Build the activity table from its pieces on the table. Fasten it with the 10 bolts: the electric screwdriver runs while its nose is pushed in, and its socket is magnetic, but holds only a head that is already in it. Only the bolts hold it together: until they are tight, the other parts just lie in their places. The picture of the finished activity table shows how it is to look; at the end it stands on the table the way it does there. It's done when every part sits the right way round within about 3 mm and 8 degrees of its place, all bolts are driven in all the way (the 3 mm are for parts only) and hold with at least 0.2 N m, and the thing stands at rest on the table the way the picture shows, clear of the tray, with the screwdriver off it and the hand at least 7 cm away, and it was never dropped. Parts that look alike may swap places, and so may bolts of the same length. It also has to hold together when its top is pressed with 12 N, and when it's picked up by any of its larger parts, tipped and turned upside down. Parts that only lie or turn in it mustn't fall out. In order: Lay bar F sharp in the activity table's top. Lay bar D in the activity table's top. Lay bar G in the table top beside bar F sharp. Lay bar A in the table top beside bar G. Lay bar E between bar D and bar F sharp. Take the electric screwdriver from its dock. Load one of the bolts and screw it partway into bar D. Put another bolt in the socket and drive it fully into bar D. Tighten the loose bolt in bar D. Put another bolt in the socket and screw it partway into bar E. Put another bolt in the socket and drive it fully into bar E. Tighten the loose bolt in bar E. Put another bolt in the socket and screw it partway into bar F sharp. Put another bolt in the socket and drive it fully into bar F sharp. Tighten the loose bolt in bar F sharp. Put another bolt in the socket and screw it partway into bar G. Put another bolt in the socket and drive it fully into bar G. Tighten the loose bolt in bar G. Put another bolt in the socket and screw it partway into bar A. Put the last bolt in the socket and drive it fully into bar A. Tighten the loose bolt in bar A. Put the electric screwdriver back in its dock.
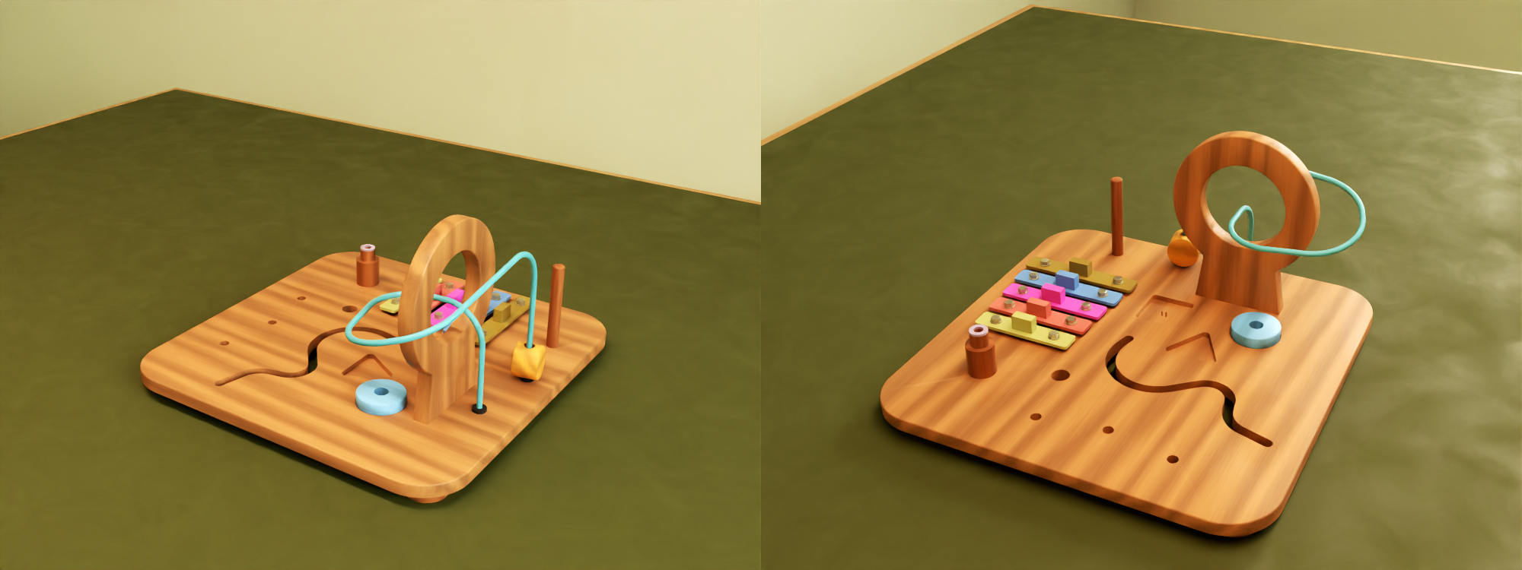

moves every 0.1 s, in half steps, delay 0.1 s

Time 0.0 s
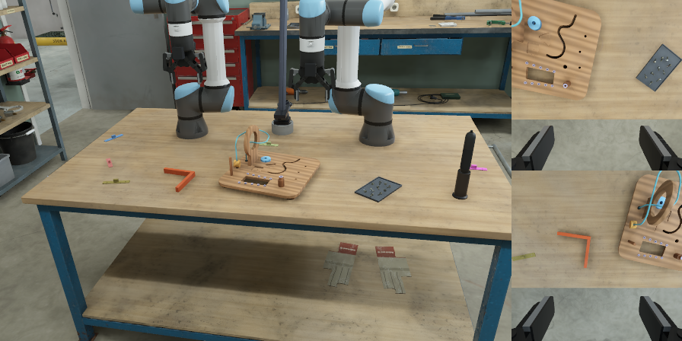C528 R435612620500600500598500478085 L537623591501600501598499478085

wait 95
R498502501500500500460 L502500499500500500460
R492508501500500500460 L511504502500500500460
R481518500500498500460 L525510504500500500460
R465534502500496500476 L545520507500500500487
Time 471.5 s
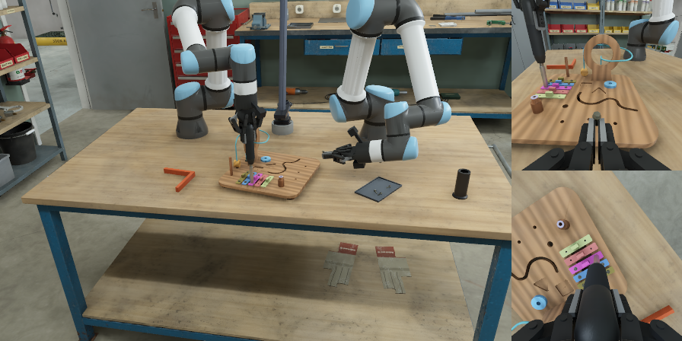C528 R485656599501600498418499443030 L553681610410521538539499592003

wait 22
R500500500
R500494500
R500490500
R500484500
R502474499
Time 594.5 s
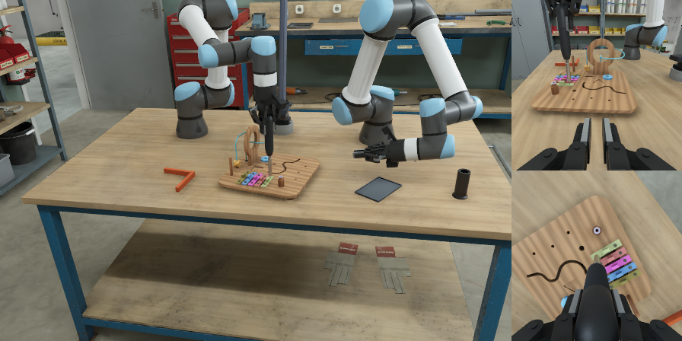C528 R501653606501600498418500443030 L578676600410521538539499592012

R500500500
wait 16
R500500500
R500504500
R500504500
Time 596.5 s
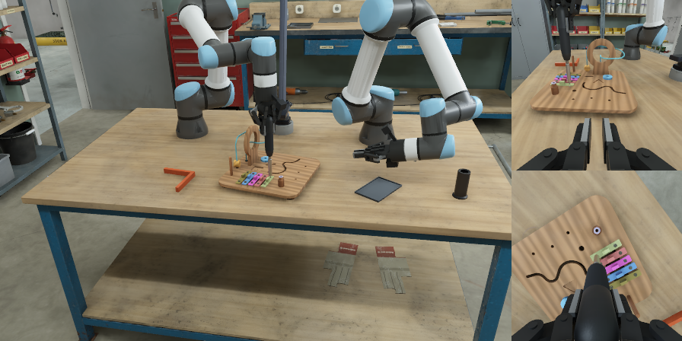C528 R501653606501600498418500443030 L578676600410521538539499592012

R502502499
R502502499
R500502500
hold
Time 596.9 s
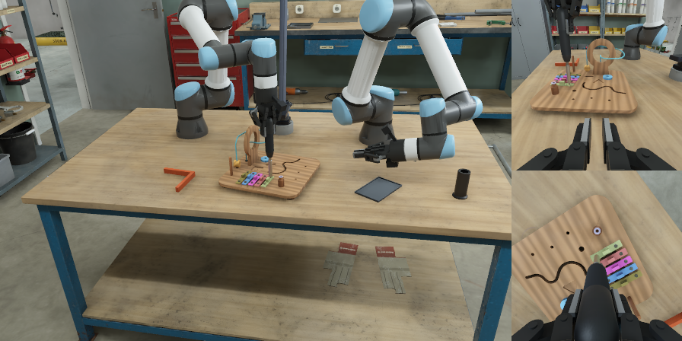C528 R502654606501600498418500443030 L578676600410521538539499592012

R500500500
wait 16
R500502500
R500504500
R500506500
R500508500
R500510500
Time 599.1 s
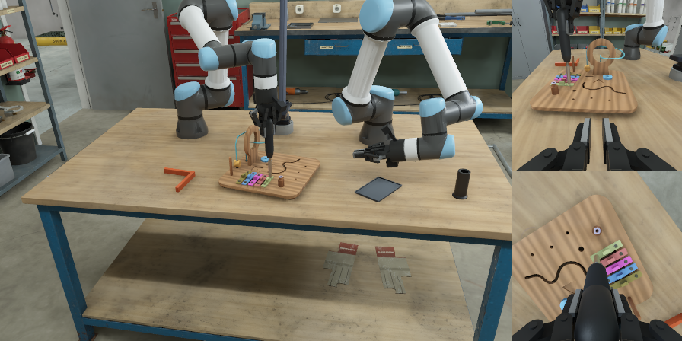C528 R502655606501600498418500443030 L578676600410521538539499592012

hold
hold
R500508500
hold
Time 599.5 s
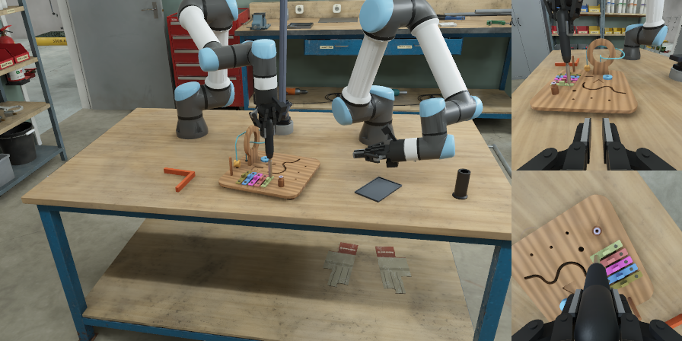C528 R502655606501600498418500443030 L578676600410521538539499592012

hold
hold
hold
hold
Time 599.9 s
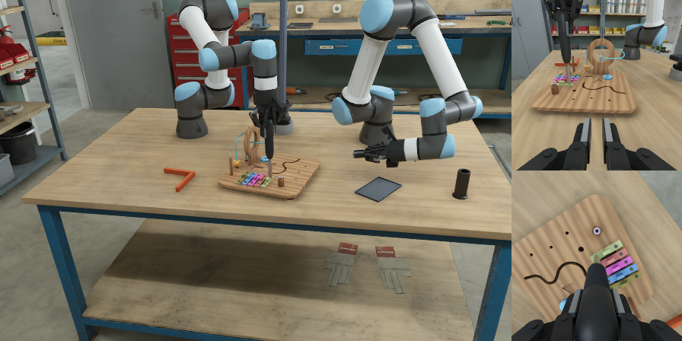C528 R502655606501600498418500443030 L578676600410521538539499592012

hold
R500508500
hold
hold
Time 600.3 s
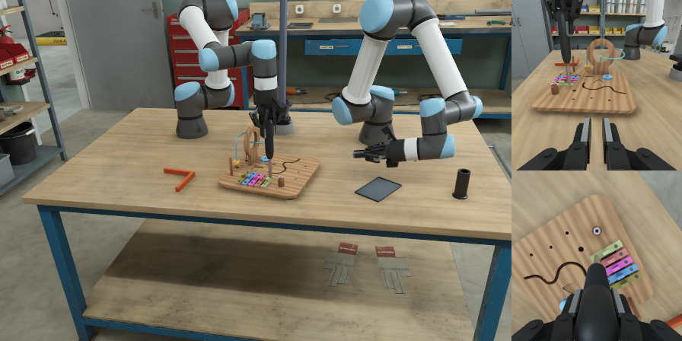C528 R502655606501600498418500443030 L578676600410521538539499592012

hold
R500508500
hold
hold
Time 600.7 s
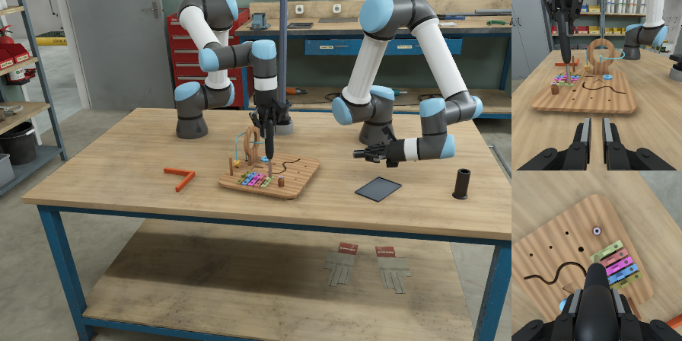C528 R502656606501600498418500443030 L578676600410521538539499592012

hold
R500508500
hold
hold
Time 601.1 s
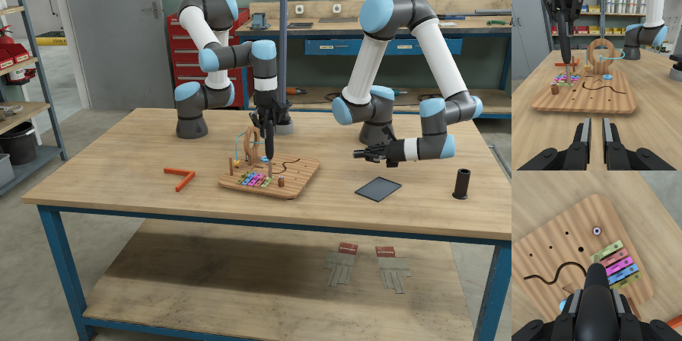C528 R502656606501600498418500443030 L578676600410521538539499592012

hold
hold
R500508500
hold
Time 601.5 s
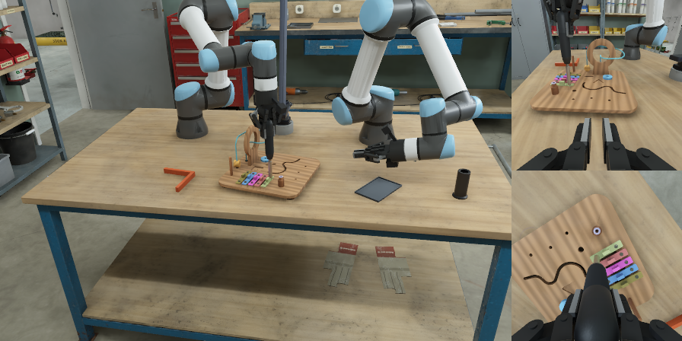C528 R502656606501600498418500443030 L578676600410521538539499592012

hold
hold
hold
hold
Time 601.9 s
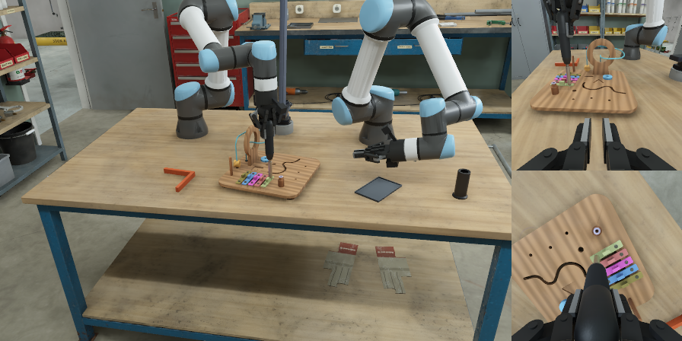C528 R502656606501600498418500443030 L578676600410521538539499592012

hold
hold
hold
hold
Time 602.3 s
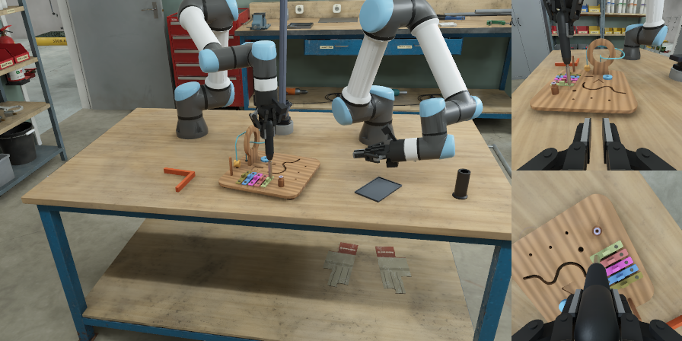C528 R502656606501600498418500443030 L578676600410521538539499592012

hold
hold
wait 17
R501502502
R501498502
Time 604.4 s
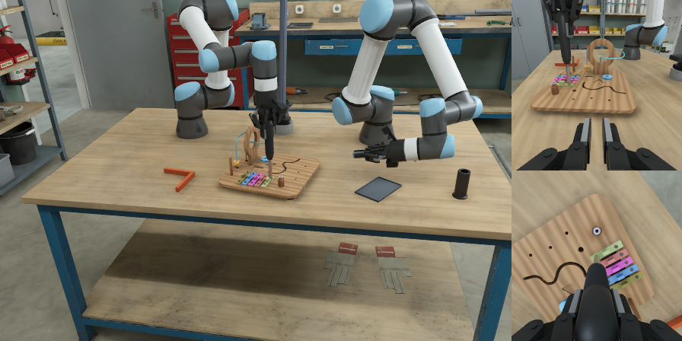C528 R502656606501600498418500443030 L578676600410521538539499592012

R500494500
R500490500
R500480500
R500470500
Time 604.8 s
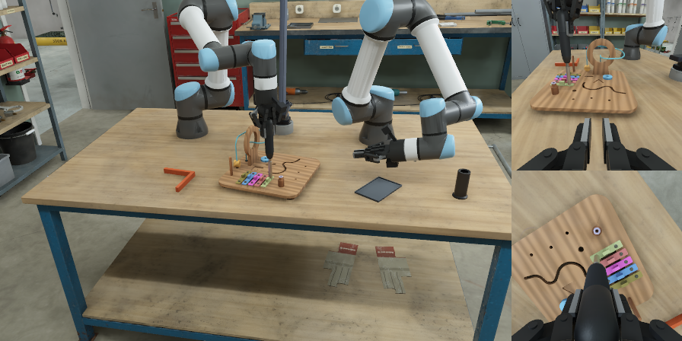C528 R502655606501600498418500443030 L578676600410521538539499592012

R496466489
R489464476
R482476462
R476496451
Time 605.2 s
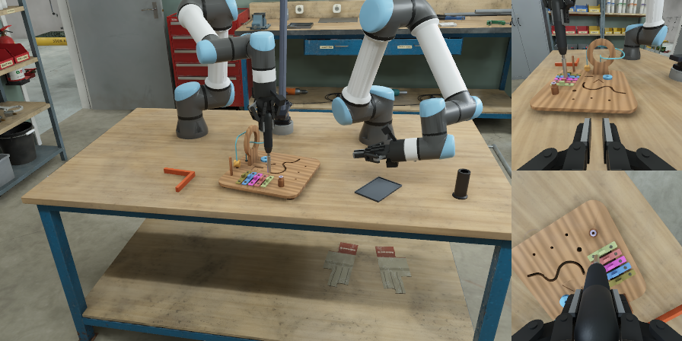C528 R500647602501600498418500443030 L578676600410521538539499592012

R478514457
R485516469
R492516484
R495514493
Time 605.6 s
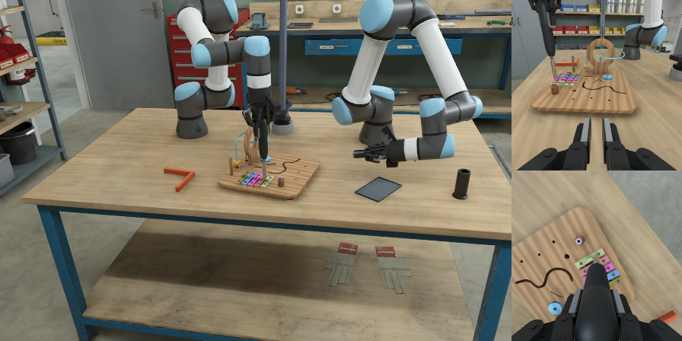C528 R496650595501600498418500443030 L578676600410521538539499592012

R499508498
hold
R500498500
hold
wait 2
